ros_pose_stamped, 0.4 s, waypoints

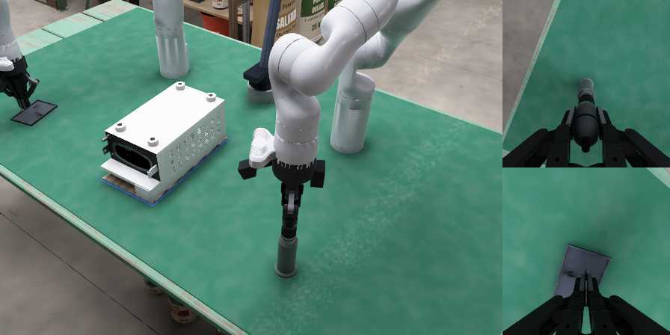R 516 -492 54, 0 0 -100, 53 -85 0, 2. L 524 432 173, 0 0 -100, -86 -50 1, 29. Camera 1078 749 826, -61 -45 -65, -60 80 1
right_pose: {position: {x: 0.5157, y: -0.4924, z: 0.0543}, orientation: {x: -0.961, y: -0.275, z: 0.000, w: 0.001}}
right_gripper: {position: 0.0015}
left_pose: {position: {x: 0.5239, y: 0.4325, z: 0.1733}, orientation: {x: 0.867, y: -0.499, z: -0.001, w: 0.003}}
left_gripper: {position: 0.0295}

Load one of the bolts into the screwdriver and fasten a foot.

right_pose: {position: {x: 0.5165, y: -0.4918, z: 0.0565}, orientation: {x: -0.961, y: -0.276, z: 0.001, w: 0.002}}
right_gripper: {position: 0.0000}
left_pose: {position: {x: 0.5239, y: 0.4325, z: 0.1741}, orientation: {x: 0.867, y: -0.499, z: -0.002, w: 0.000}}
left_gripper: {position: 0.0000}
